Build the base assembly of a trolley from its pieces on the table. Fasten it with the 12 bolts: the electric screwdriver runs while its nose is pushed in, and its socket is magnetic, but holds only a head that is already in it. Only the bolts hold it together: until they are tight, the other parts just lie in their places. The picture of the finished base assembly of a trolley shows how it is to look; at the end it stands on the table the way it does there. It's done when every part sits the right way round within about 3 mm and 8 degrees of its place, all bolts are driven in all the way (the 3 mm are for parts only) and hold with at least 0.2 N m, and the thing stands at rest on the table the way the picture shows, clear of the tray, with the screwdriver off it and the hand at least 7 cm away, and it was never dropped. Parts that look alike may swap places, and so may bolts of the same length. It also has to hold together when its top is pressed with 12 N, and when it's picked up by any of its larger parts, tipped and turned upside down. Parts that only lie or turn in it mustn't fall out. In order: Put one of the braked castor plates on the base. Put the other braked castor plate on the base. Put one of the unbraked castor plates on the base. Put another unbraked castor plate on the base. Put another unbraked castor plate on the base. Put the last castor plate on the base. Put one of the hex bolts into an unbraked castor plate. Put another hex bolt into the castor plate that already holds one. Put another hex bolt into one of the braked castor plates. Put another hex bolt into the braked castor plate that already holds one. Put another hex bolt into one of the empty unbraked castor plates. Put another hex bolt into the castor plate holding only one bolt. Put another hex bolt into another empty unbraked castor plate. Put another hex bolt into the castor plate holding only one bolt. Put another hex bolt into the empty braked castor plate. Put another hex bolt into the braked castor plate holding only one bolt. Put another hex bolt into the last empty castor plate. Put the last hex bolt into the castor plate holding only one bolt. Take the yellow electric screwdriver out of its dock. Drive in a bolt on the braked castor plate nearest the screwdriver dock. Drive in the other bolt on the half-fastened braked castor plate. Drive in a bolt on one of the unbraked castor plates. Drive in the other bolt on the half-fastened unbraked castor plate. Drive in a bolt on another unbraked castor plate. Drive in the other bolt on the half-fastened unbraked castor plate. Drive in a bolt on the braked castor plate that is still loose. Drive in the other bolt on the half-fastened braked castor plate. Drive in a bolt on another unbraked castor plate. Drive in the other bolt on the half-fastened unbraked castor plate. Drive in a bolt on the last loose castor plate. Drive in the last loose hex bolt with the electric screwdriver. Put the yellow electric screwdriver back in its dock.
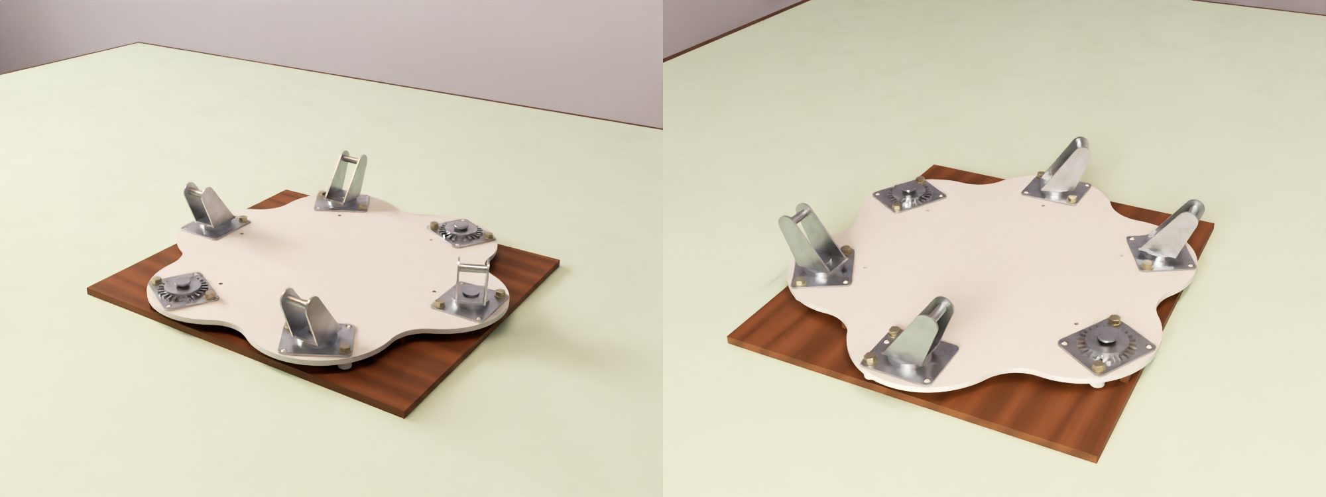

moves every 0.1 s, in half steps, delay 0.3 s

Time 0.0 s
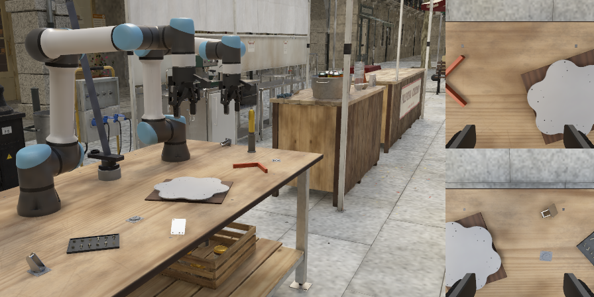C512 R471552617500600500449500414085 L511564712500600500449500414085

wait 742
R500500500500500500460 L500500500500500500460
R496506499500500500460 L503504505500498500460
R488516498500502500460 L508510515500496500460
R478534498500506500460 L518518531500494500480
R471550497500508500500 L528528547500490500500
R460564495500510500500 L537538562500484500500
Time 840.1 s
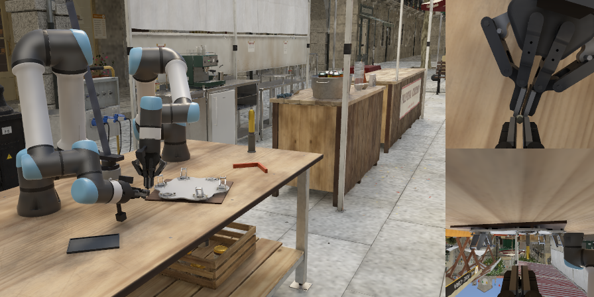C512 R433621627548530583413500550003 L435615632495598479403500523006

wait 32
R500500500500500500514
R500500500500500500506
hold
hold
hold
hold
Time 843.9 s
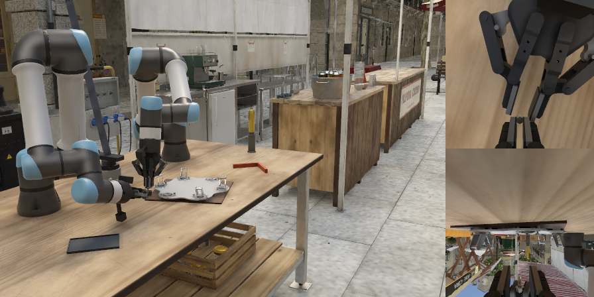C512 R433621627548530583413500550019 L435615632495598479403500523006

hold
R498498496
R496496489 L499498502
R491492480494498498500 L499494504500498500500
R486488473488496495500 L501488508500494500500
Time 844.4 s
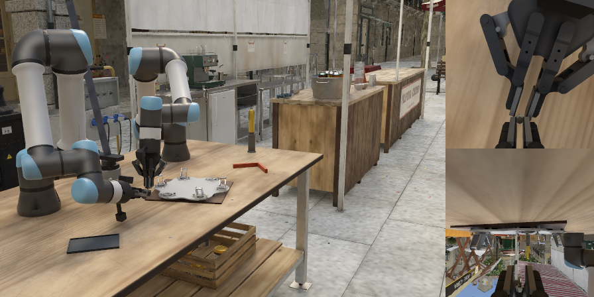C512 R433621627548530583413500550012 L435615632495598479403500523006

R481480466475492492500 L505484525502484501500
R480474465463486488500 L508486543504474501500
R480466465452480483500 L510492566506460502500
R478460466444476482500 L512500583509448502500
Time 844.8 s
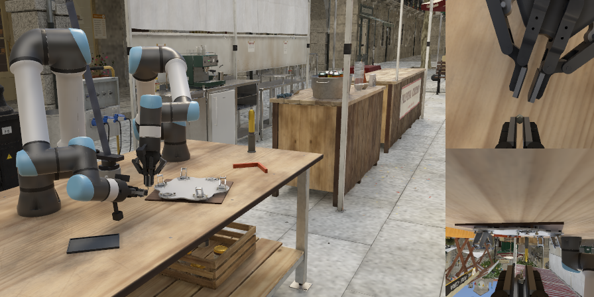C512 R430619622547534581413505548012 L435613633496598479402500520006

R478458466443470484500 L514502592509444502500
R477458465442466485500 L516504597509440502500
R478460464445464488500 L515504591507440501500
R479458462445460491500 L515502591508440499500
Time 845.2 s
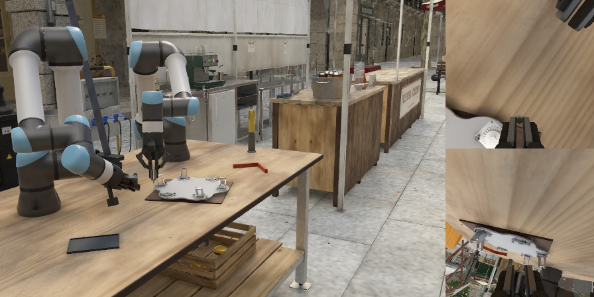C512 R425611614541558571409531527012 L438612649500598482401498486006

R482460462447458495500 L517502592507438498500
R484460463449456496500 L517506592505438497500
R482458462450452500500 L516510597503438497500
R482458462451450503500 L515510598503438497500
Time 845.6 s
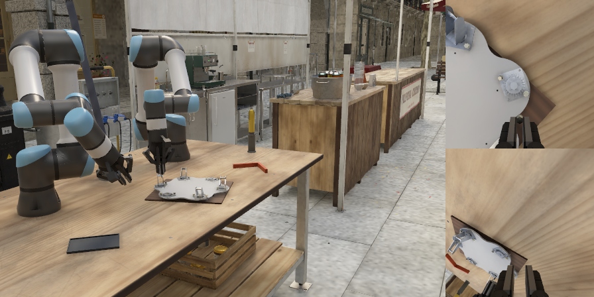C512 R420602606529581552410541486012 L442613669507599488417499444006

R481460461454450506500 L515508598502438494500
R479462462457450508500 L516506599501440493500
R481466466463454511500 L516506597501440493500
R486472473469462513500 L514510592499444494500
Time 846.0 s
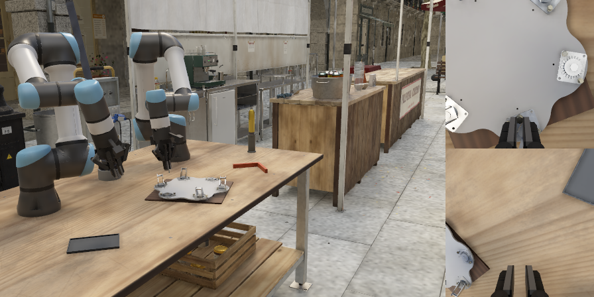C512 R416593598515595527423528442012 L446615690513599493452501412006

R490478481477472509500 L513520576499454494500
R493484489485482506500 L508530553499466494500
R497494495 L504536529501480496500
R500500497497498503500 L500538513501492498500
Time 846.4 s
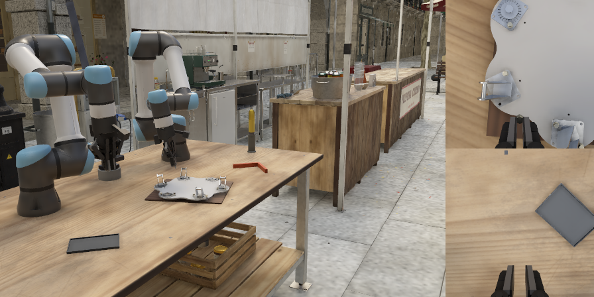C512 R412586591502600504444505417012 L449617711519598499493500400006

L499530504
L499520502
L499508502498500499500
hold
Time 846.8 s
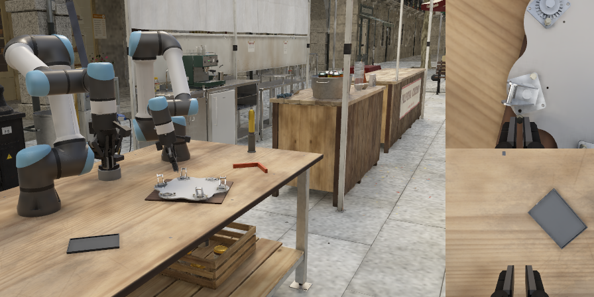C512 R412585590500600500449500414012 L450624717521598502507501400006

L500500500
hold
hold
hold
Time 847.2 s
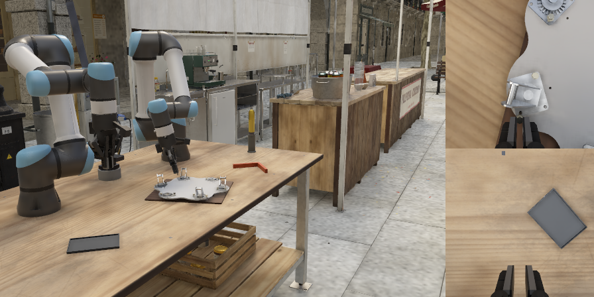C512 R412585590499600500449499414012 L450626717522598501507500400006

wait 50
L500504500
L500508500
L501512498
L501510498
L500508500
L500504500
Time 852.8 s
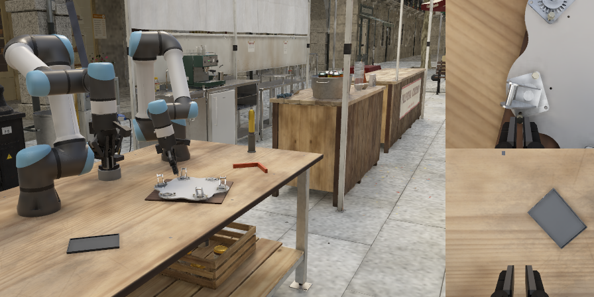C512 R412585590499600500449499414012 L450627717522598502507500400006

L500506500
hold
L500504500
L500504500
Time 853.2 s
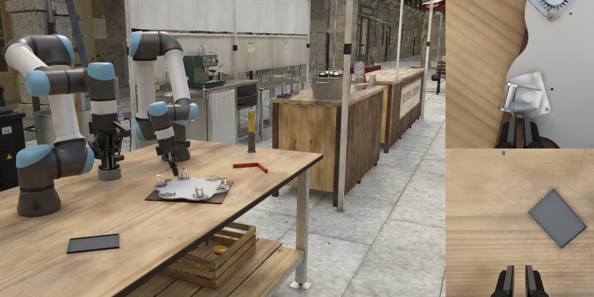C512 R412585590499600500449499414012 L450629717522598501507500400006

hold
hold
hold
hold
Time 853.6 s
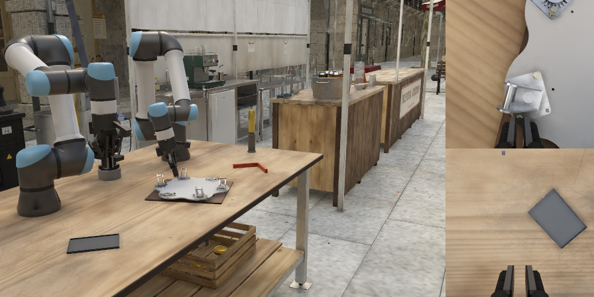C512 R412585590499600500449499414012 L450630717522598502507500400006

hold
hold
hold
hold
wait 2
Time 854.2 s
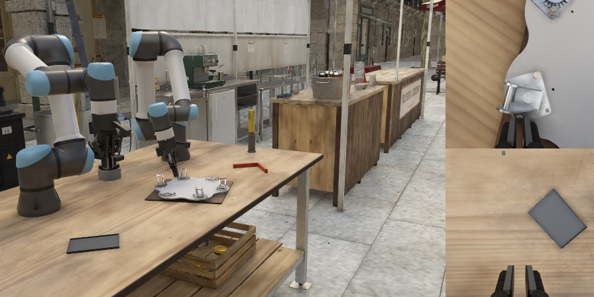C512 R412585590499600500449499414012 L450630717522598502507500400006

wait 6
L500502500
hold
L500504500
hold
hold
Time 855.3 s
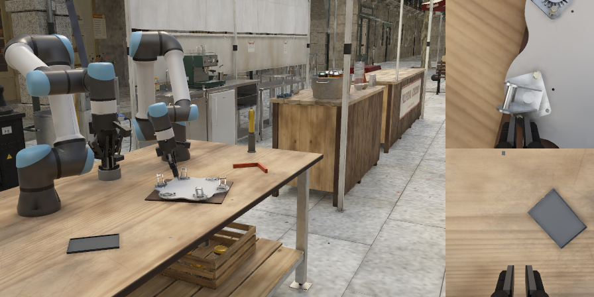C512 R412585590499600500449499414012 L450630717522598502507500400006

hold
hold
L500502500500498500514
L500502500500498500505
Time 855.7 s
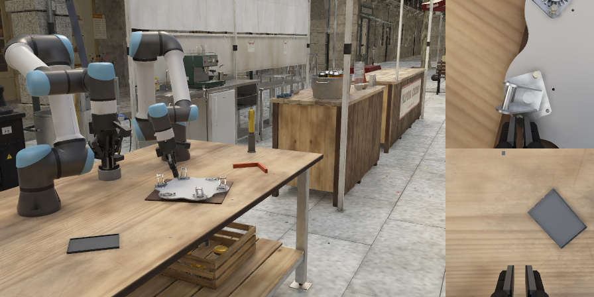C512 R412585590499600500449499414012 L450630717522598501507500400006

hold
hold
hold
hold
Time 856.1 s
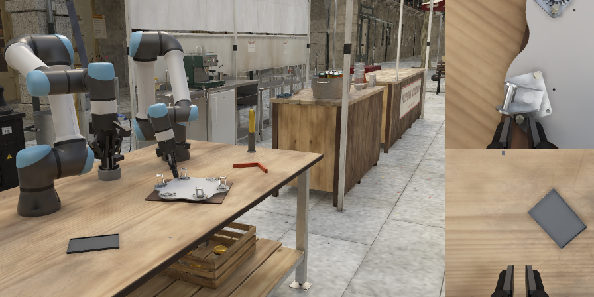C512 R412585590499600500449499414012 L450631717522598502507500400010

L500498500
L499492502
L497482500
L494466498
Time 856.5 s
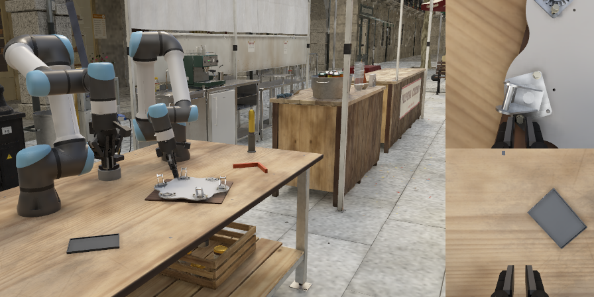C512 R412585590499600500449499414012 L450631717522598502507500400011

L496456502502502501500
L503452515
L514452533502504501500
L530458551500506503500
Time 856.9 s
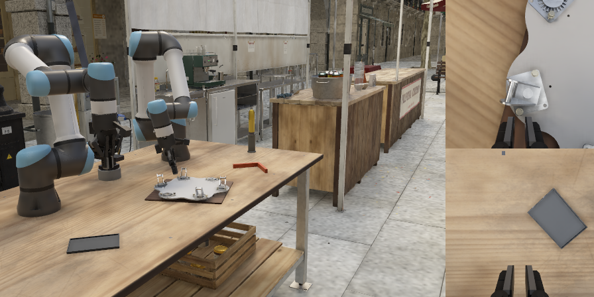C512 R412585590499600500449499414012 L449625717522598501507500400011

L542468566502506504500
L548472574505508504500
L553476578505510504540
L556476583503510503540
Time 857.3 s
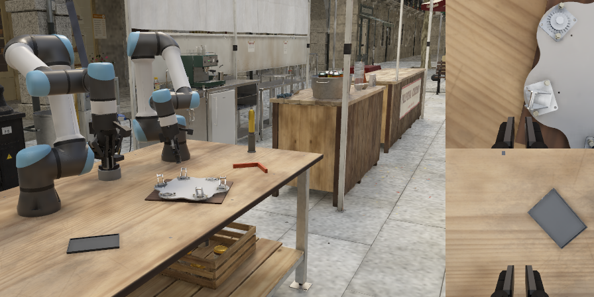C512 R412585590500600500449500414012 L454616725520598501503500400011

L557472584503510503540
L557468581503508503500
L556468580505508504500
L554470582505510504500
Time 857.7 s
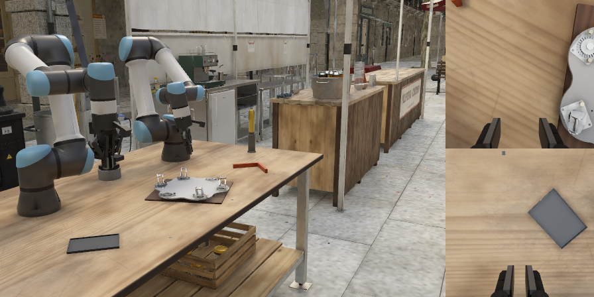C512 R412585590500600500449500414012 L466610743517599500496501400053

L554472582503510503500
L557470584503508503500
L557468584505508504500
L556468586505510504500
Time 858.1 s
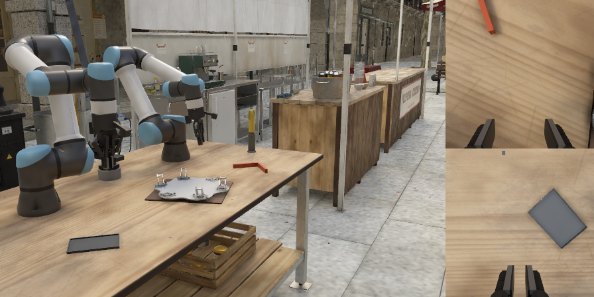C512 R412585590500600500449500414012 L478603760514599500488502401052

L555470584503510503500
L555470584502508504500
L555470584503508505500
L556470586505510504500
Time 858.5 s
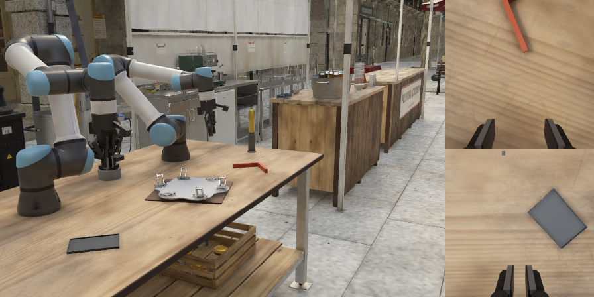C512 R412585590500600500449499414012 L490597778512599500481502402052

L556472586503510503500
L555474584502510504500
L554474582502510504500
L553476580502508504500
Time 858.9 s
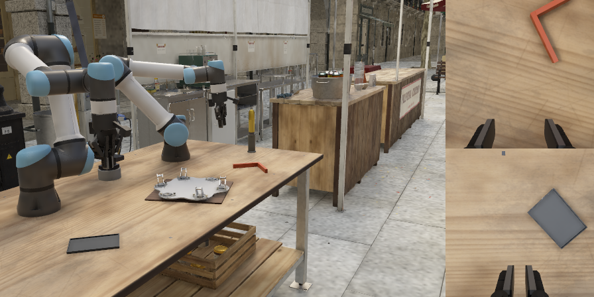C512 R412585590500600500449499414012 L503590796509600500474503404052

L554476582502508504500
L556474580502510504500
L557472579503510503500
L557472581502510501500
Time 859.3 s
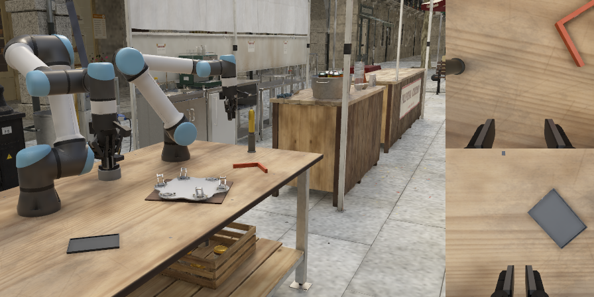C512 R412585590500600500449499414012 L515585814505600500467502406052

L555474584500510503500
L555474587502510504500
L552476582502508504500
L547482568500506503500
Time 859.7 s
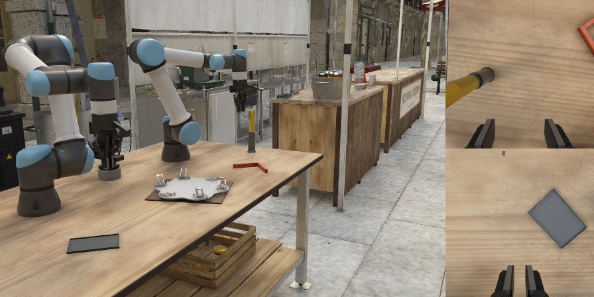C512 R412585590500600500449499414012 L527578832503600500459501409052

L537490549502506501500
L523500529
L510506513
L503504505
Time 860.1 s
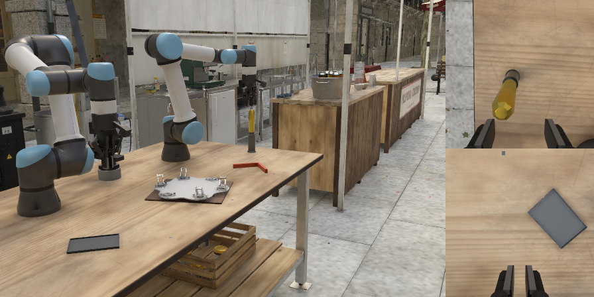C512 R412585590500600500449499414012 L538574848500600500454500411052

L502500501500500500500
hold
L500500500
hold
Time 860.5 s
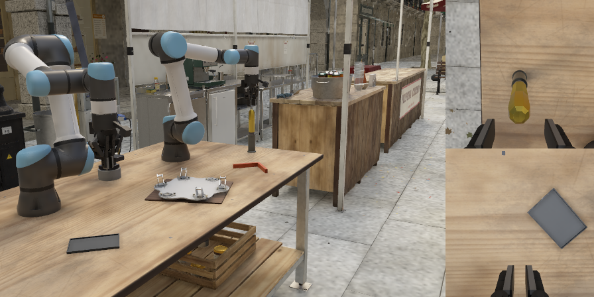C512 R412585590499600500449499414012 L540574851500600500453500412052

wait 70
L500502500500500500494
L500508500
L501516498500498500500
L502532501500496500500
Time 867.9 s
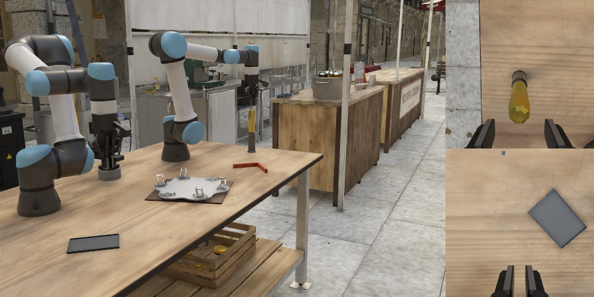C512 R412585590499600500449499414012 L540574851500600500453500412052

L500546503500496500500
L500556503
L502556501
L500552500
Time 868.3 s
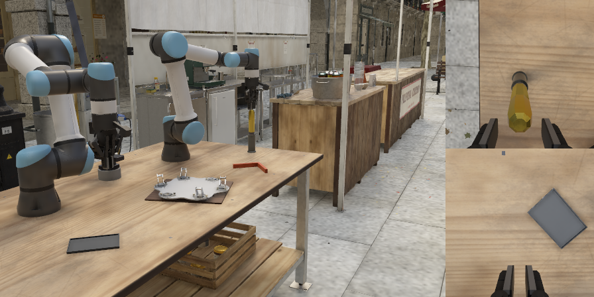C512 R412585590499600500449499414012 L541580851499600500455500411046

L498542499
L498526499
L501512498
hold
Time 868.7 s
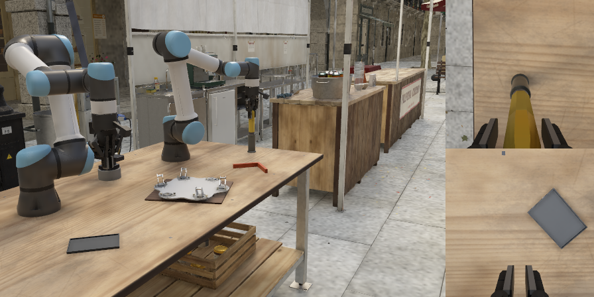C512 R412585590500600500449499414012 L541591851499600500455499411046

hold
L500500500500498500469
hold
L500500500500500500500
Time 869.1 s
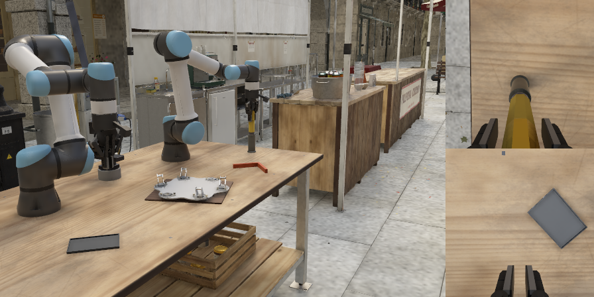C512 R412585590499600500449499414012 L541594851499600500455500411046

hold
hold
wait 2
L500494500
L500488500
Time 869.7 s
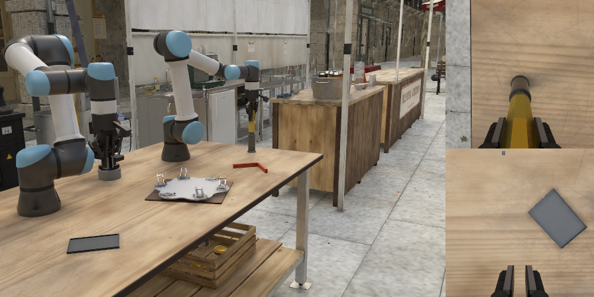C512 R412585590499600500449499414012 L541594851499600500455500410029

L500472500
L500454500
L500436500
L500426503
L502420501
